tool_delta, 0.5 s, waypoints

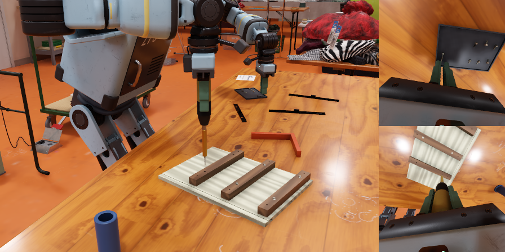R 31 266 810, 1 100 0, -7 0 -100, 32. L 309 443 1508, 0 100 0, -13 0 99, 7. Base. Camera 471, -1 37 93, 100 2 0

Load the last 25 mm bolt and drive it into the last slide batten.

R500500503500500500468 L500499500500500500501 B500500500
